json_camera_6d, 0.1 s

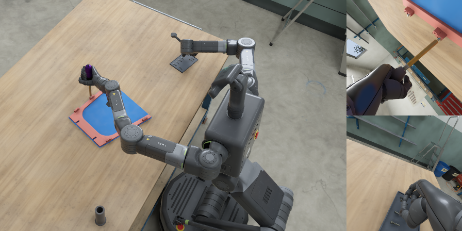R 72 -350 2269, -28 42 86, 63 -60 50, 0, tips 19 41 105, 19 54 107, 7 45 63, -10 43 56, -22 41 51. L -466 -185 1886, -100 -5 1, -4 68 -74, 0, tips 35 -62 103, 20 -35 71, 5 -34 71, -9 -30 67, -21 -28 66. Base. Camera 1631, 12 -58 -80
{"right": {"position": [0.072, -0.350, 2.269], "rotation": [-0.726, -0.681, 0.097, 0.628, -0.600, 0.495], "gripper": 0.000, "thumb": [0.019, 0.041, 0.105], "index": [0.019, 0.054, 0.107], "middle": [0.007, 0.045, 0.063], "ring": [-0.010, 0.043, 0.056], "little": [-0.022, 0.041, 0.051]}, "left": {"position": [-0.466, -0.185, 1.886], "rotation": [-0.028, 0.735, 0.678, -0.040, 0.677, -0.735], "gripper": 0.000, "thumb": [0.035, -0.062, 0.103], "index": [0.020, -0.035, 0.071], "middle": [0.005, -0.034, 0.071], "ring": [-0.009, -0.030, 0.067], "little": [-0.021, -0.028, 0.066]}, "base": [0.000, 0.000, 0.000]}

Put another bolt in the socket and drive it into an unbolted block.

{"right": {"position": [0.065, -0.349, 2.244], "rotation": [-0.760, -0.648, 0.059, 0.569, -0.618, 0.543], "gripper": 0.000, "thumb": [0.020, 0.056, 0.096], "index": [0.022, 0.039, 0.096], "middle": [0.007, 0.045, 0.063], "ring": [-0.010, 0.043, 0.055], "little": [-0.021, 0.041, 0.051]}, "left": {"position": [-0.466, -0.185, 1.886], "rotation": [-0.022, 0.735, 0.678, -0.041, 0.677, -0.735], "gripper": 0.000, "thumb": [0.034, -0.065, 0.102], "index": [0.021, -0.044, 0.056], "middle": [0.006, -0.045, 0.056], "ring": [-0.010, -0.043, 0.050], "little": [-0.021, -0.039, 0.048]}, "base": [0.000, 0.000, 0.000]}
